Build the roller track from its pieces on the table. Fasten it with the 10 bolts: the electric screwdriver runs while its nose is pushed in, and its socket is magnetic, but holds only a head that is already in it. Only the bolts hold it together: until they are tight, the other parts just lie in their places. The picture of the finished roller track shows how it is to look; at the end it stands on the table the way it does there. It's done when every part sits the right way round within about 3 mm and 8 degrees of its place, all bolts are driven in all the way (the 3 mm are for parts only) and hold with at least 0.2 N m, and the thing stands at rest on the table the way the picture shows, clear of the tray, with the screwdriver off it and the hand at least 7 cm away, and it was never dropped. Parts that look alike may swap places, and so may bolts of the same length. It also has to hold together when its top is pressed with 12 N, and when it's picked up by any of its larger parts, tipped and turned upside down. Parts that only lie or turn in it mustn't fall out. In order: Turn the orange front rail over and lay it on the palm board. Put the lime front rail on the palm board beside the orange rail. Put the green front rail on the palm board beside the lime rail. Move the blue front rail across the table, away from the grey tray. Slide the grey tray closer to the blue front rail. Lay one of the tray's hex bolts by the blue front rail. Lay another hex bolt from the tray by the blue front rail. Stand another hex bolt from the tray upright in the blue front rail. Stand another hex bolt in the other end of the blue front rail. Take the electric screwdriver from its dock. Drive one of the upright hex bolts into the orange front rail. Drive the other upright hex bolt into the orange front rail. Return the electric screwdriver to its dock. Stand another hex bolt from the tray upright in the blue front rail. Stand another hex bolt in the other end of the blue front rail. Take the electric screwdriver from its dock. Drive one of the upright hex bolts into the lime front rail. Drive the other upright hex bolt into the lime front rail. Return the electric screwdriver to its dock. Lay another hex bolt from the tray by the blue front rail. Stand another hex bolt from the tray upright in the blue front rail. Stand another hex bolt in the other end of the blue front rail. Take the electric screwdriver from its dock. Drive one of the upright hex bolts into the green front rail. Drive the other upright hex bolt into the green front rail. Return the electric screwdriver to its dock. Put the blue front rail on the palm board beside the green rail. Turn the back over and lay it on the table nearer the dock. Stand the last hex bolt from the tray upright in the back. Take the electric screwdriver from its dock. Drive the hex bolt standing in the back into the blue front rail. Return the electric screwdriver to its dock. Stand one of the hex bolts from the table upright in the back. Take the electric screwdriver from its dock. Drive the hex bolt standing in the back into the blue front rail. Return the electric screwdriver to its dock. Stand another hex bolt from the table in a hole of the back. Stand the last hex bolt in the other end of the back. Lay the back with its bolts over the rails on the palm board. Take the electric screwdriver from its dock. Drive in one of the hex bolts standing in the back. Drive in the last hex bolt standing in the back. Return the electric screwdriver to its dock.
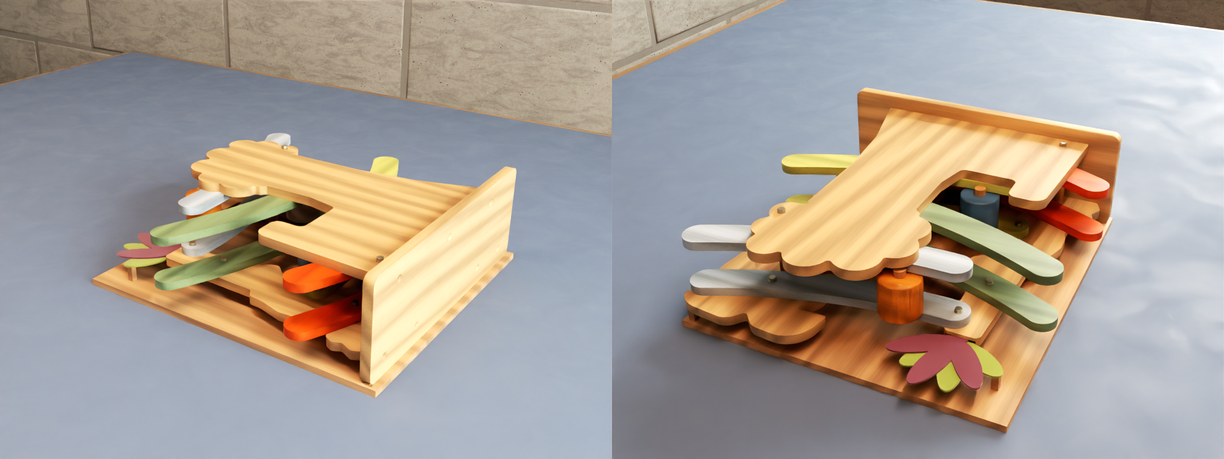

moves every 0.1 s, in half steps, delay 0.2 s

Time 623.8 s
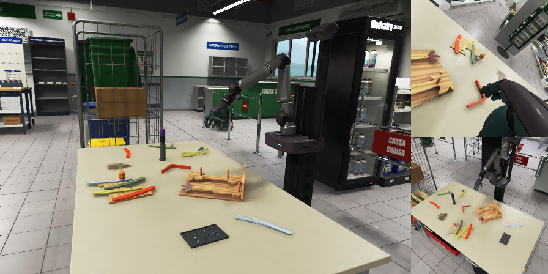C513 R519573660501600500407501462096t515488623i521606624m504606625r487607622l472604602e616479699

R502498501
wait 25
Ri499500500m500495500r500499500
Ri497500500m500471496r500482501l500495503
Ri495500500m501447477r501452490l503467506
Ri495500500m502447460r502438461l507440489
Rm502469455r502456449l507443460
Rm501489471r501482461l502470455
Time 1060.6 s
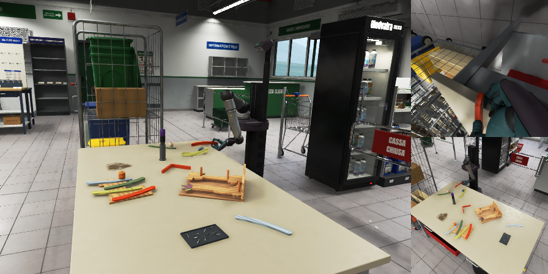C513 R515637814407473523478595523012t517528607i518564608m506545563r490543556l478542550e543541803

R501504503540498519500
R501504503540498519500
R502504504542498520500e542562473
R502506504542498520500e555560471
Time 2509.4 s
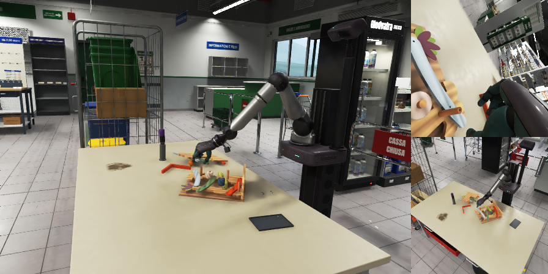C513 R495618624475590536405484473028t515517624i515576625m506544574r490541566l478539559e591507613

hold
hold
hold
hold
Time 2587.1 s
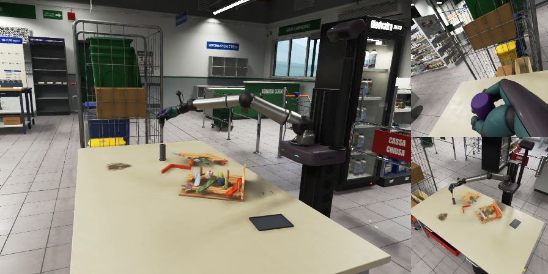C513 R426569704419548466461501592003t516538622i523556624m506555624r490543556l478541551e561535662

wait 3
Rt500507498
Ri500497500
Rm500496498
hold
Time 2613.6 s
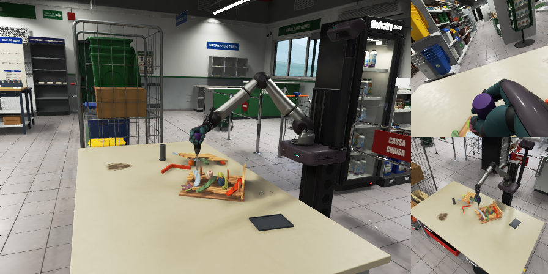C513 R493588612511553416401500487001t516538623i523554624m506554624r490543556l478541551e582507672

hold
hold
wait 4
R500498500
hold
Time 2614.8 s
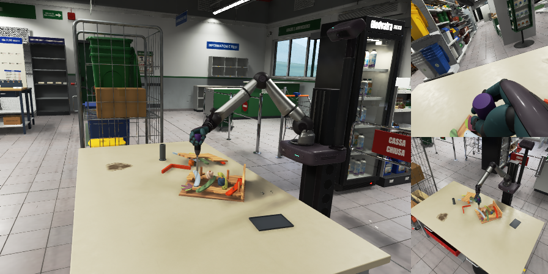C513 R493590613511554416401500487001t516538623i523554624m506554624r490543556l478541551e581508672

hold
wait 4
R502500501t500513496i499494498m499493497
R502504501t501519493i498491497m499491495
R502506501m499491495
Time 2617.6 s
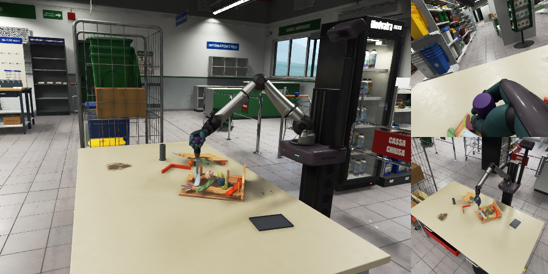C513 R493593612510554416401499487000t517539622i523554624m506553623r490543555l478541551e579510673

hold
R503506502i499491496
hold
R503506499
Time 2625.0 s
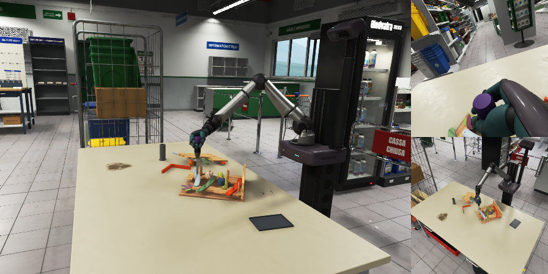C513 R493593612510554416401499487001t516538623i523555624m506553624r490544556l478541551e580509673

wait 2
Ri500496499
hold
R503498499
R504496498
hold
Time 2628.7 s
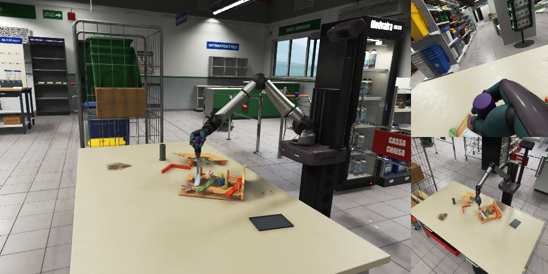C513 R493592612511554416401499487001t517538623i523555625m506553624r490544556l478541551e580509673

hold
Ri500497499
hold
Rt499508497
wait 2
R501494503500502500500
R496488509
R487480520502506497500
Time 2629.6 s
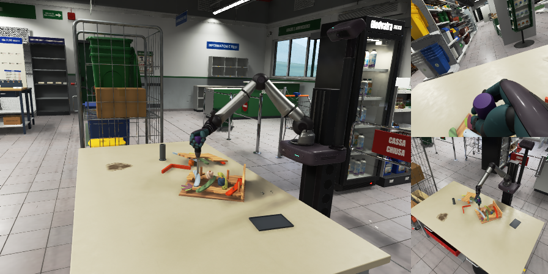C513 R493592612511554416401499487000t517539623i523553624m506553624r490544556l478541551e580509673

R474472533506512494500
R458468549507520490500i499498500
R443466565509528487500
R432470578510534485500
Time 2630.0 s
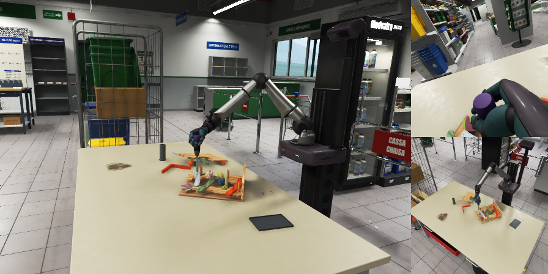C513 R490589615508555417400502492000t517539623i523554624m506553624r490544556l478541551e582507671

R426474583511538483500i500496499
R425480585510540485500
R422486585510540485500
R424490586509540487500
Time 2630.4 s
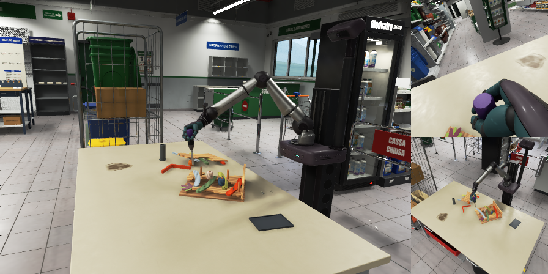C513 R478585629497559419401511512000t516539623i523555624m506553624r490544556l478541551e581506667

R426490588509542489500
R429490590508542491500
R427486593510542492500
R427486596509542494500
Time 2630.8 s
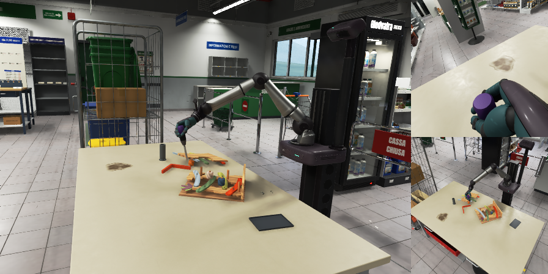C513 R466584642485563423407518532000t516538623i523554624m506553624r490544556l478541551e578509664

R428484599508544496500
R431482601507544497500t499508498
R433480602507544500500
R436474601507544504500
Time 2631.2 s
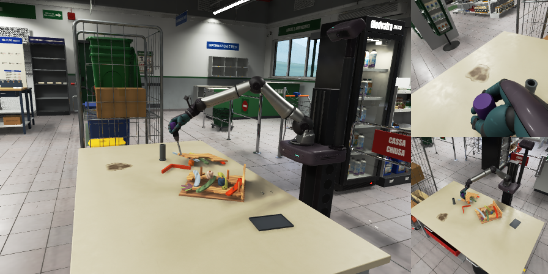C513 R451582661468567433421519558000t516539623i523554624m506553624r490544556l478541551e571517658

R440470599507542507500
R445466595507542512500
R448464593509540515500
R457466587507538522500
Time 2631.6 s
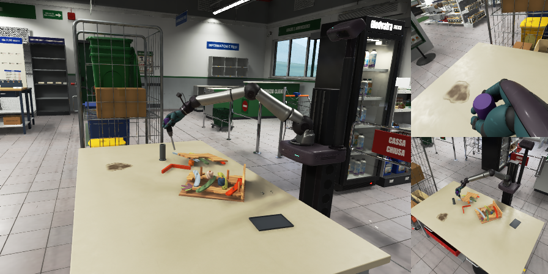C513 R440579677453569444435516574001t516538623i523554624m506554624r490544556l478541551e566524657

R464470584507534526500
R474478576504528527500
R482484564502522526500
R488490547502516523500
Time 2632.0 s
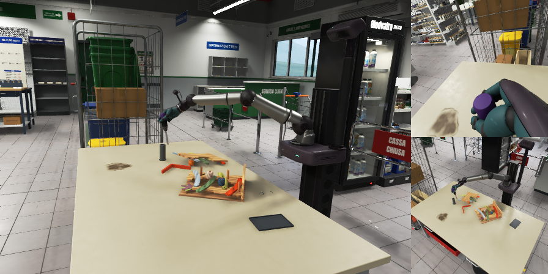C513 R430573695433564461454506589001t516538623i523554624m506554624r490544556l478541551e561534658

R495496530502510516500
R501498517501506510500
R502498508501502506500
hold
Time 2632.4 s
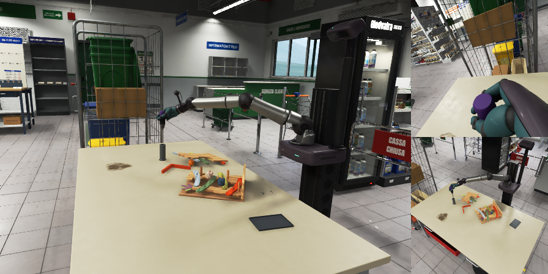C513 R427572703423555468462500592001t516538623i523554624m506554624r490544556l478541551e560537659

hold
hold
R506496499
hold
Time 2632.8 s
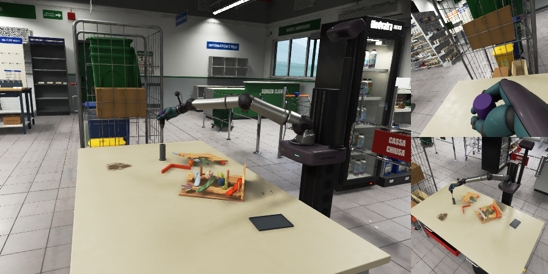C513 R427572704422554469462499593001t516538623i523554624m506554624r490544556l478541551e560537659

hold
hold
R504496498501500498500t500509497
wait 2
Rt500508497i499496498
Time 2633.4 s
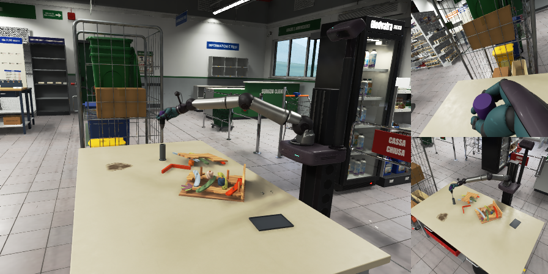C513 R427572704422554469462499593001t516538623i523554624m506554624r490544556l478541551e560537659

hold
R504496501
hold
Ri499498500
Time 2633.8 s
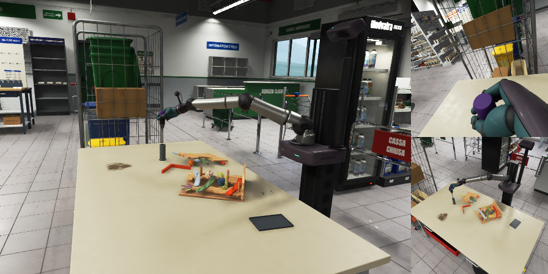C513 R427572704422555469462499593000t516539623i523553623m506554624r490544556l478541551e560537659

hold
R504500501
R504504501i499496499
R506514502499500497500
R506524502
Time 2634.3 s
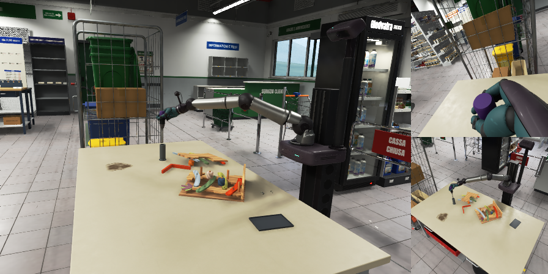C513 R427572704422555469462499593000t516539622i523554624m506554624r490544556l478541551e560537659

R507536500
R507544500501500498500
R508552498
R508558498t499507498
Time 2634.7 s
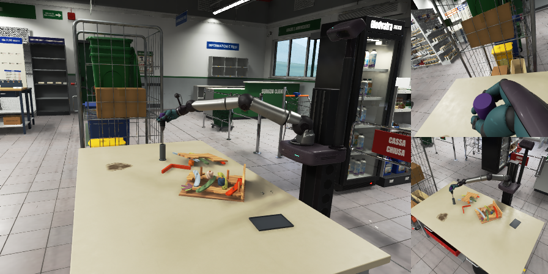C513 R427577704423555469462500593000t516539623i523554625m506553624r490544556l478541551e559539659

R506566499
R500566500
R500562500
R501550498
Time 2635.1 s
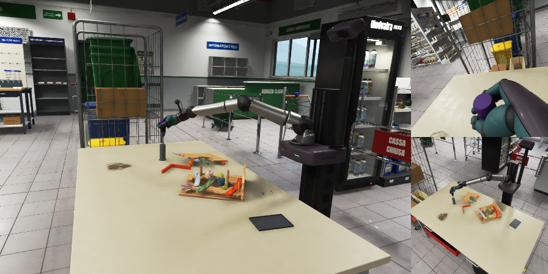C513 R428588704423556469462499593001t516538623i523554625m506553624r490544556l478541551e558542660

R504536498i500496498
R506526499
R506518499
R504510501
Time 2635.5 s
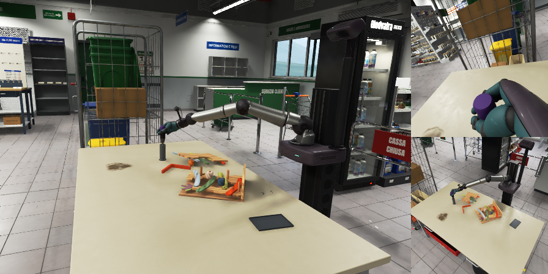C513 R427597704423556469462499593000t516538623i523553624m506553624r490544556l478541551e557546662

Ri499498500
hold
hold
R506496499
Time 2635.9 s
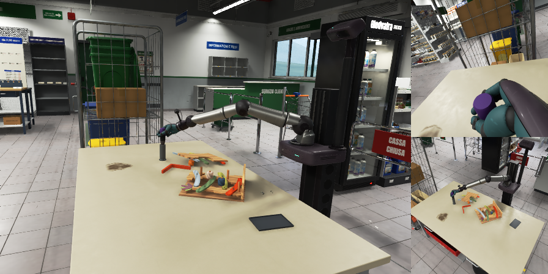C513 R427600704423556469462499593000t516538623i523554624m506553624r490544556l478541551e557547662

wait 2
Ri500496498
hold
R503498499t500504499i500498499m500499499
Rt500499500i500502501m500501500
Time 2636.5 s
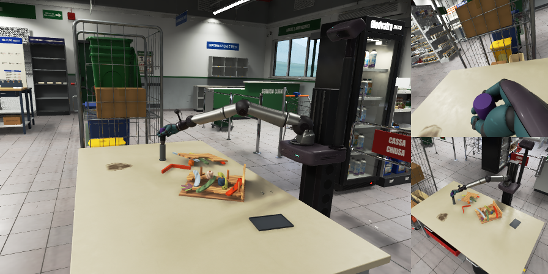C513 R427600704423556469462499593000t516538623i523553624m506554624r490544556l478541551e557547662

Rt500498500i500504501m500503500
Rt500496500i500505501m500504500
Rt499488500i501513500m500514500r500498502l500499501
Rt499471500i500526500m500527500r500497504l500499503
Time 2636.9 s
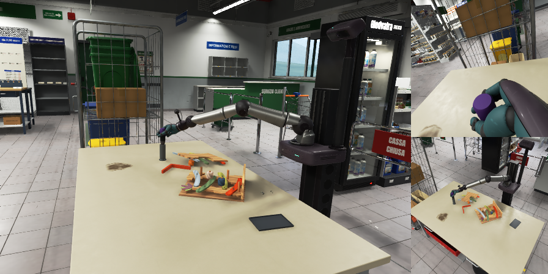C513 R427600704423556469462499593006t516535623i523557625m506557624r490543556l478541551e557547662

Rt499471501i499524501m500529501r500498506l501498506
Rt500480501i500521501m500521501
Rr500500503l500499502
Rt500498500m500503500r500500503l500500502
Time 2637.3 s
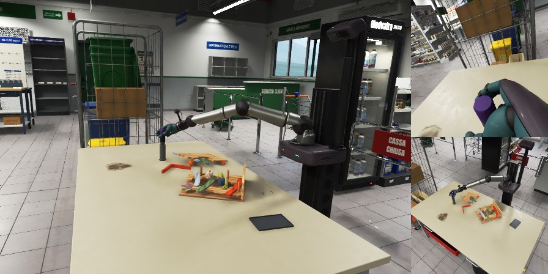C513 R427600704423556469462499593059t515508624i523582625m506584625r490541561l479540555e557547662

Rr500500504
Rr500500505
Rr500500505l500500502
hold
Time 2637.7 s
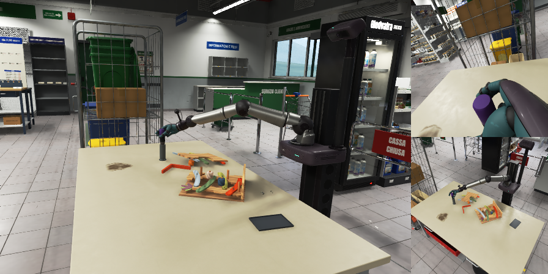C513 R427600704423556469462499593070t515505624i524589626m506589625r490540565l479539558e557547662

R506494502
R514492504
R528488511r499500501
R547482519r500500498
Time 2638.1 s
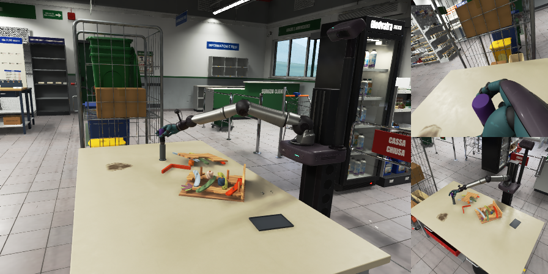C513 R428600704423556469462499593070t515504624i524589626m506589625r490540568l478539559e557547662

R558478524
R561476523
R553480518r500500499
R539484514
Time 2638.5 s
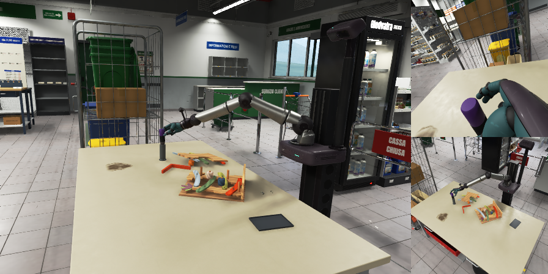C513 R436597708423556469463499593070t515504624i524589626m506589625r490540567l478539559e563533670

R524490507
R512494503
hold
hold
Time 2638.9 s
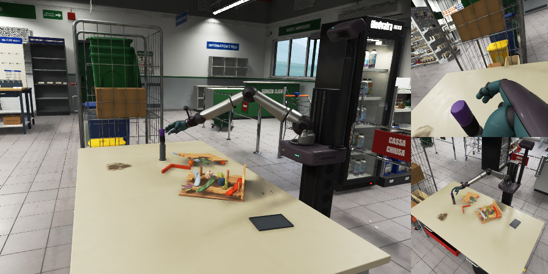C513 R441595710423556469462499593070t515504624i524589626m506589625r490540567l478539559e567528676

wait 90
Rt500497500i499504500m499492498
Rt500492501i496509500m498470486
Rt500487500i494513499m499459468
Rt500487499i493512498m501466457
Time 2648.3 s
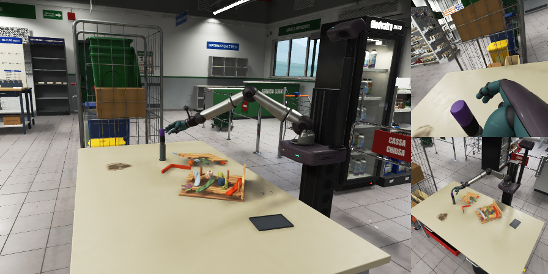C513 R441595710423556469462499593070t515503624i523592626m506584624r490540567l478539559e567528676

Rt500492498i495507498m502484464
Rm501495481
hold
Rt500499500m500500498
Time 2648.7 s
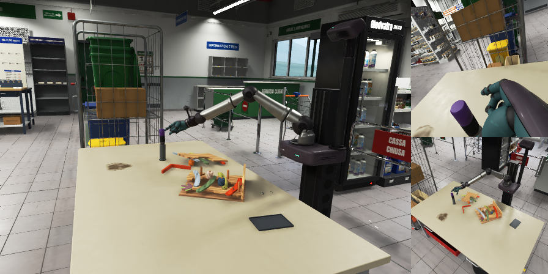C513 R441595710423556469462499593071t515489623i516605624m506544578r490540567l478539559e567528676

Rm500500499
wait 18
R506496499502500501500t500509502i500491502
R509492494504496501500t500511502i500489502
R517484485510492499500t500513501i500488501
R528476468517486497500t500510498i500489494
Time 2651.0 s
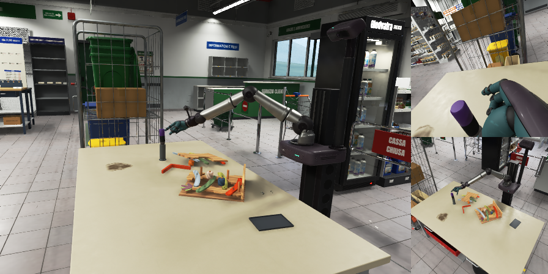C513 R442595710423556469462499593065t515492624i515600625m506544574r490540567l478539559e568527676

R540470450524482497500t500509493i500489490e538450515
R554464433529478495500t500510487i501488483
R564464420533474493500t501510484i501490487
R571466410536470493500t501510488i500497493
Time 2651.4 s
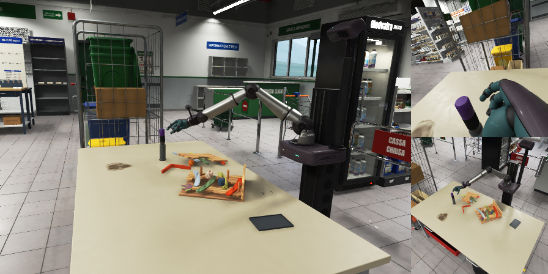C513 R446591705427561469455490589042t515507621i515584618m506544574r490540567l478539559e574520679

R575472404535470490500t500505494i500497498
R579478401535470490500t500503498
R582482401535470490500i501496499r500500499
R586484401534468491500t500503499i501495499m500500498r500500498l501500499
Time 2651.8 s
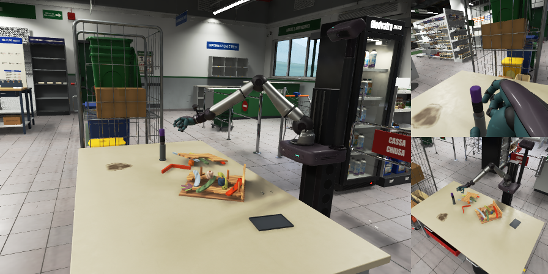C513 R459587690435570472440475576027t516518607i516576608m506543574r490540567l478539559e583507675

R588486402533468490500t500500499i500499500m500500501r500500499l501500500
R585490403534468489500t500501500i499501501m500500501
R583494404534470489500m500500501r500500501l500500501
R580498407534470489500e550460454
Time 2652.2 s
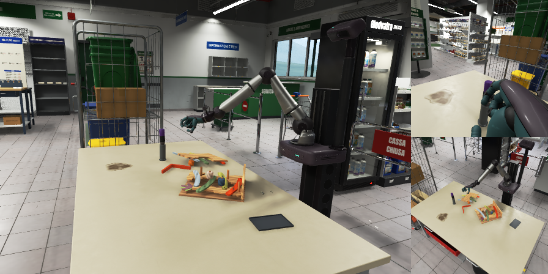C513 R473584673444579476426465558024t516519606i517572607m506543574r490540565l479539559e593497668

R581498410534468489500
R580496414534468489500
R578496417532468488500
R575496418532468488500
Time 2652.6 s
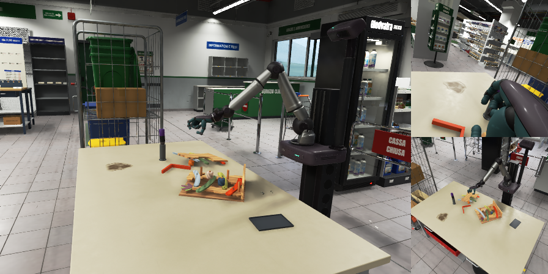C513 R487584657453587484415461535024t516520607i516574608m506543574r490540566l479539560e601491660

R573498419530466486500
R573498421529466488500
R572498423529466488500
R571500425529466488500
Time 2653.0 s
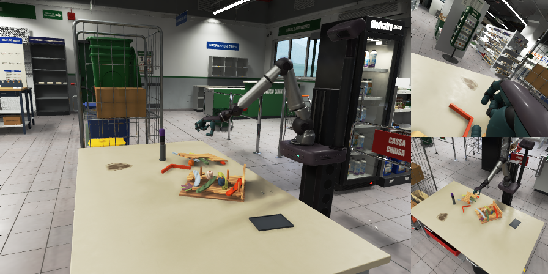C513 R500584642462592493408463510024t516520607i516574608m506543574r490540566l479539560e610486652

R568502425529464488500
R566506429529464488500
R563506434528464487500
R561506437527464489500
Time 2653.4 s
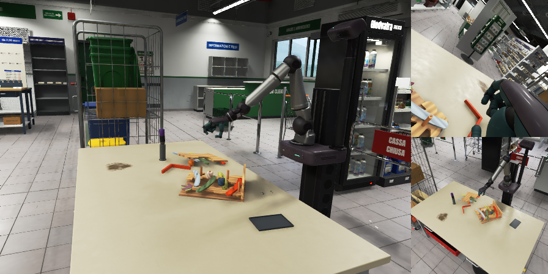C513 R511584631468595501406469488024t516520607i516574608m506543574r490540566l479539560e617484647

R560506439527462489500
R561506440527462489500
R560504441525462488500
R559504443525462488500
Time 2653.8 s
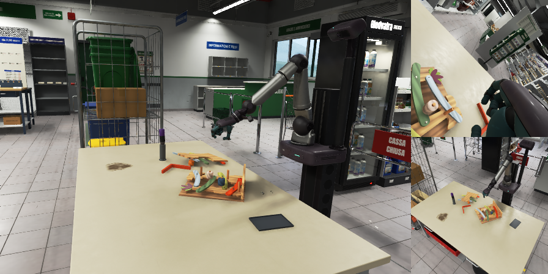C513 R523586619474596512410481460024t516520607i516574608m506543574r490540566l479539560e625483640

R556506448522462488500
R555508450522460488500
R552510453522460488500i500499499
R551510452522460488500t501503499i501496498m500500498r500500499l500500499
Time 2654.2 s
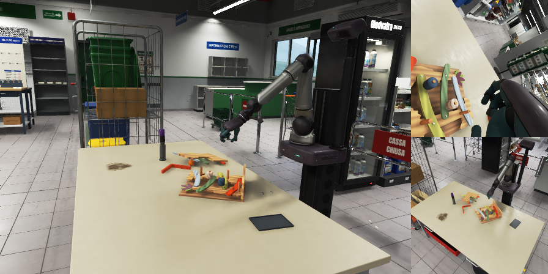C513 R533587609477595520421494439024t516520607i516574608m506543574r490540566l479539560e630482637

R547512454520460487500t501505499i501494498m500500497r500500497l500500497
R546512456520460487500t501506499i501494499m500500497l501500497
R544512462518458488500m500500497r500500497
R543512464518458488500t500504499i500496499m500500497r500500497l501501498
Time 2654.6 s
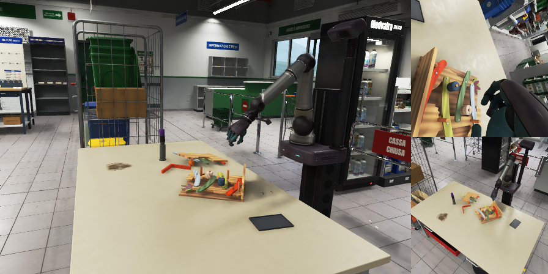C513 R541589601478594528438509422019t517523606i517569606m506544572r490540564l479539558e630482637

R541514467516458487500t500502500i500498500m500500497r500500497l500500498
R539516466516458487500t500504500i500497500m500500497r500500497l500500498
R539516466513458487500t500502500m500500497r500500497l500500498
R538518468513458487500t501504499i501496500m500500497l500501498e487506484
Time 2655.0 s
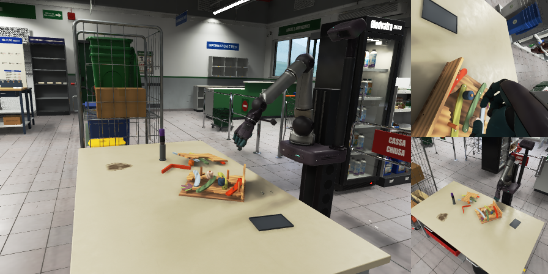C513 R548592594478592532461522411012t517528605i518565606m506544569r490540561l479540555e628483637

R539520470513458487500i500497500m500500497r500501497l500501498
R535520473512456489500t501504499i501496499m500500497l500501498
R532518473510456488500t500502500i500498500m500501498
R530520477509456487500t500504500i500496500r499501499l500501499
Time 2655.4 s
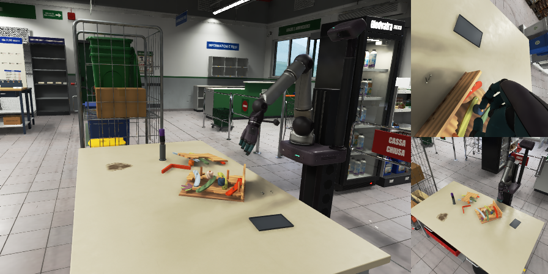C513 R555595588476591534486531406006t518532604i518561606m506544565r490541558l479540553e626484634

R530520477509456487500t500502500i500498500m500501499l500501499
R529522478509456487500t500503500i500497500r499501499
R529522478507456486500t499498502i499503502m500499508r500499507l501498506
R525524480507456486500
